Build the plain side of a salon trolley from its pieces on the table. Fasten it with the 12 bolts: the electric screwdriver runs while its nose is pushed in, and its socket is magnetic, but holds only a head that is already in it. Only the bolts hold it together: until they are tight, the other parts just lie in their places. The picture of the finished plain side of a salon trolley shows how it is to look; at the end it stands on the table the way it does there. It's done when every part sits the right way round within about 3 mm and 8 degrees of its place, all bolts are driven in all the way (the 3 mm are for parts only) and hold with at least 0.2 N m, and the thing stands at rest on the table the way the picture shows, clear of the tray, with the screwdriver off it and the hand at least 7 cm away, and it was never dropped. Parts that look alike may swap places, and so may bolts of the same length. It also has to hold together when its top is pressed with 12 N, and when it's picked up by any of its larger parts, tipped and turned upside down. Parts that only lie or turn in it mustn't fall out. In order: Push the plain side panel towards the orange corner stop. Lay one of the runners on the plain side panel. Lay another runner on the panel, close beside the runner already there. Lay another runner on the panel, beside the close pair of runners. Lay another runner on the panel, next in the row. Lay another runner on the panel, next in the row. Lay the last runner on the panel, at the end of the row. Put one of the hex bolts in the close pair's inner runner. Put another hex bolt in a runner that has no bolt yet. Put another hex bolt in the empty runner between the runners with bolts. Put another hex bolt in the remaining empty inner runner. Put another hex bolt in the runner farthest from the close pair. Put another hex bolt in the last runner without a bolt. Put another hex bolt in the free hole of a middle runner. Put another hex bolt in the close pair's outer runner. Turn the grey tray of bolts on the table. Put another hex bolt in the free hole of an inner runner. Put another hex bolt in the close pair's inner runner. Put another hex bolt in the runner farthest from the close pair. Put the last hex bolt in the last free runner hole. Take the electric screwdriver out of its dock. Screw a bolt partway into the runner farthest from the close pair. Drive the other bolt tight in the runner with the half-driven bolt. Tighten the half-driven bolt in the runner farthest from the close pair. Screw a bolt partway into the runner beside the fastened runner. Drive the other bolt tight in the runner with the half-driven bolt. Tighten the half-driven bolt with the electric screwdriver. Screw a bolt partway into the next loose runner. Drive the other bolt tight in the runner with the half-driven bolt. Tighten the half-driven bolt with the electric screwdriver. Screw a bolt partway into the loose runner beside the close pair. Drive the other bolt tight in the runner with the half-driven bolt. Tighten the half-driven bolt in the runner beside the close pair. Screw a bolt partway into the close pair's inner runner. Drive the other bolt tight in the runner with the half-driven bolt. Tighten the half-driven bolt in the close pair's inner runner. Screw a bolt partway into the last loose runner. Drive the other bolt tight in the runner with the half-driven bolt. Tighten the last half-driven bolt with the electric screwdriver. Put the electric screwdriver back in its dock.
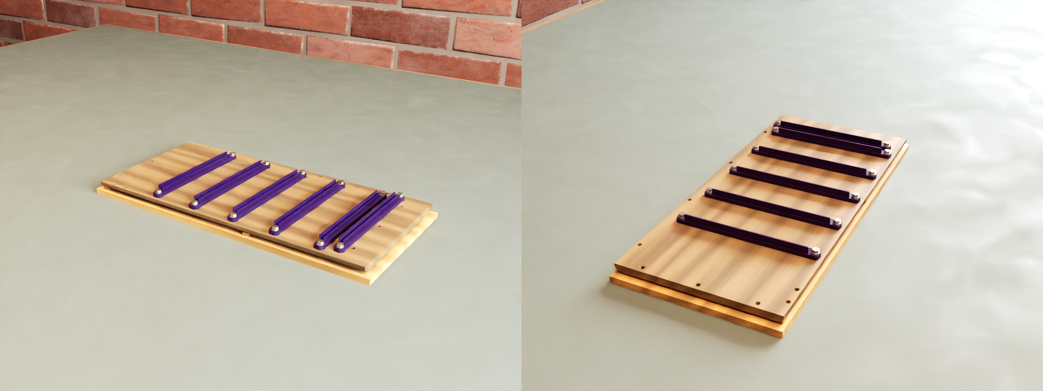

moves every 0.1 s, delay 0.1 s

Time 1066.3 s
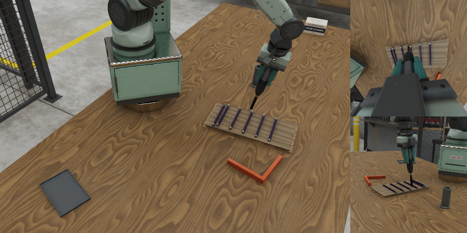C539 R576658489488598514590516459030e519549474

R501500499499500499500
R501500499498500499500
R500501499499500499500
R500502500
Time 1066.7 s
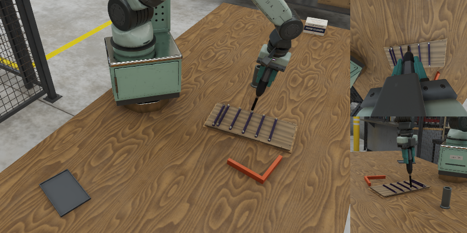C539 R576658489490599512590514458030e519549475

R500503500
R500502500
R498501502498500499500
R495500505496500497500
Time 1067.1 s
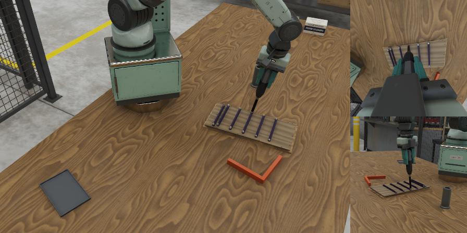C539 R576659489491599512590514458030e519549475

R493500506496500496500
R492500506496500496500
R493501506496500497500
R493501506496500497500
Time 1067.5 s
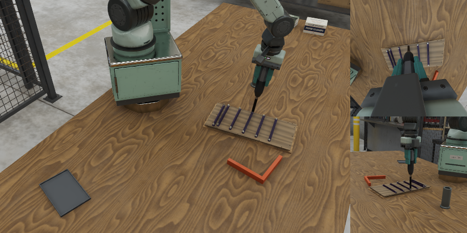C539 R574659491498600506590505458030e517544479

R495501504497500499500
hold
hold
hold
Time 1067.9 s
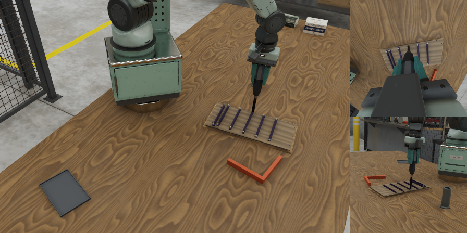C539 R573659493502600501591499458030e517541483

hold
hold
hold
hold
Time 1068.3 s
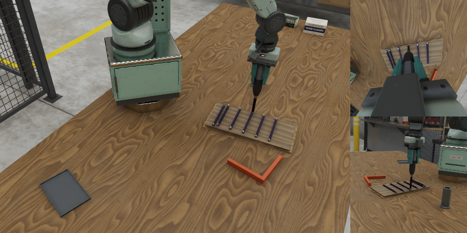C539 R573659492502600501591499458030e517541483

R498499500
R498497500
R499496500
R501496500
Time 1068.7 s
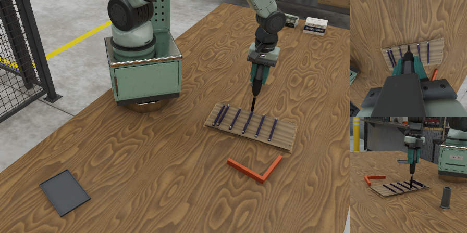C539 R572659492501600501591500457030e516541483

hold
hold
hold
hold
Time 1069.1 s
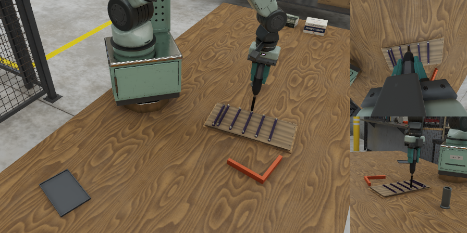C539 R573658492500600501591500458030e516541483

hold
hold
hold
hold
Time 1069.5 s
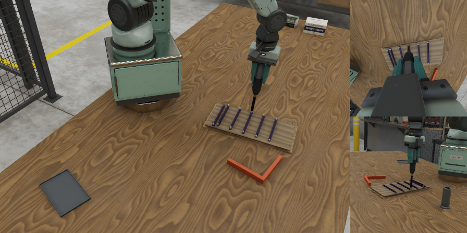C539 R573658492500600501591500458030e516541483

hold
hold
hold
hold
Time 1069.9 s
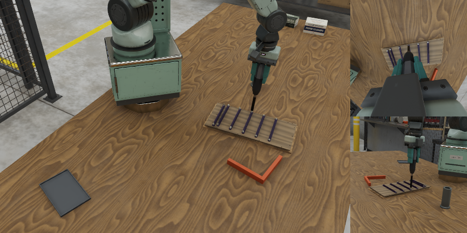C539 R573658492500600501591500458030e516541483

R500497500
R500496500501499500500
R501497499501496501500
R502498497502492502500
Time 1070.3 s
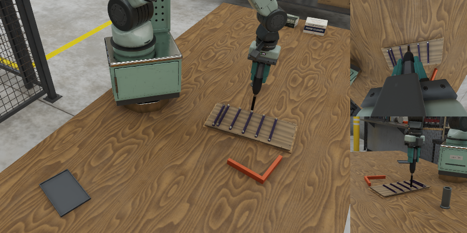C539 R573657493500600502591500458030e516540483

R503498496504488503500
R504499496505486504500
R503499496505485505500
R503499496505484504500
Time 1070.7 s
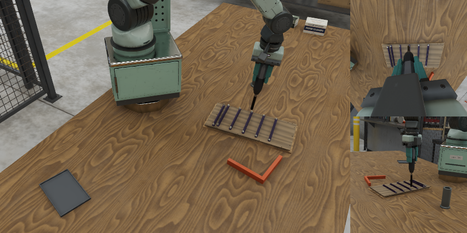C539 R574657491495600507596507474030e516544477

R504500496505483504500
R504500497504485504500
R504500498503488503500
R503501499502492502500
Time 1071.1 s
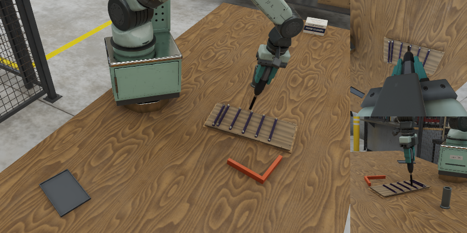C539 R575657489486598511599514498030e518551472

R502500500501496501500
hold
hold
hold
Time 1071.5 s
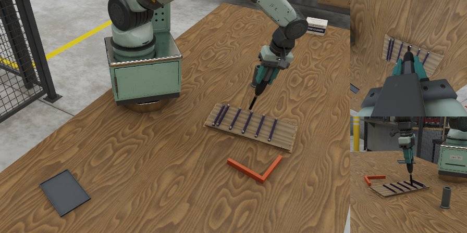C539 R576657489484598512599516506030e520553471

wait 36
R497499500500500499500
R493498500500500495500
R489498500500501492500
R488498500500501492500
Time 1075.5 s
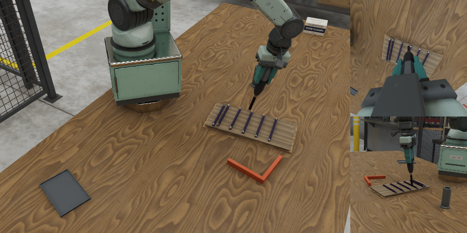C539 R574657489489599512599511506030e518551470

R491499501500500494500
hold
hold
hold
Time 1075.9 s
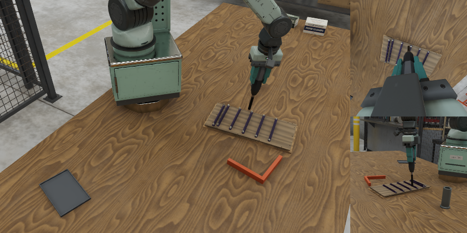C539 R571657490496599512600504505030e512546470

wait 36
R500499499
R501500499
R501500499501500499500
R501500499
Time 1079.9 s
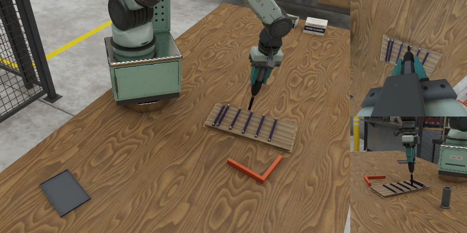C539 R571657489496599512600504505030e512547470

R501500499
R501500499
R501500499501500499500
R501500498
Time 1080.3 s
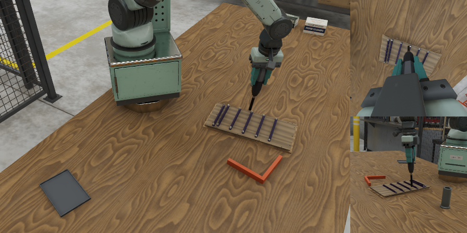C539 R572658489497599513600502505030e512547469

hold
R501499499
R502500499501500500500
R502500499501500499500
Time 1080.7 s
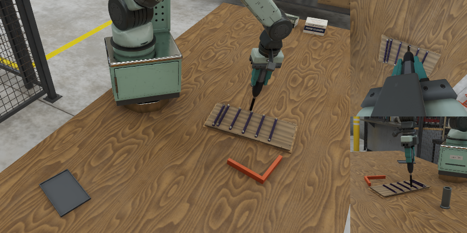C539 R572658488497599514600502505030e512548468

R501500499
R501499499
R501500498501500500500
hold
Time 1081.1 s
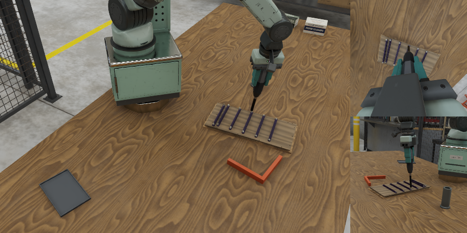C539 R573658488498599515600501505030e512548468

R500501499
R500501500500500499500
R500501500
R500501501499500500500
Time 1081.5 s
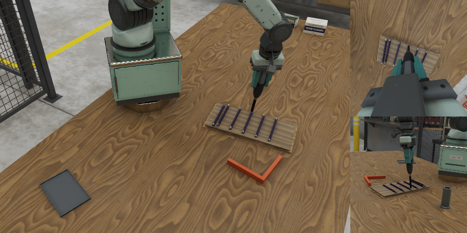C539 R573659488499599515600500505030e512549467

R500500505497500500500
R500500508494500500500
R499500508494500500500
R499500507494500500500
